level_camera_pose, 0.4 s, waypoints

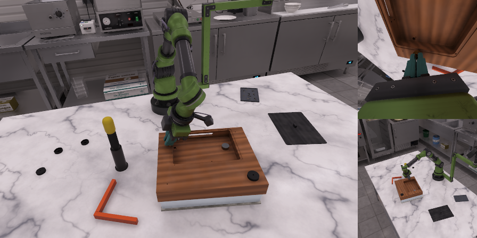R -58 466 531, -35 90 25, 20 33 -92, 7. Camera 592, -3 58 81, 100 5 0
R486616383465590525520533408007

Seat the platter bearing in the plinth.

R486611383464590523525533409004
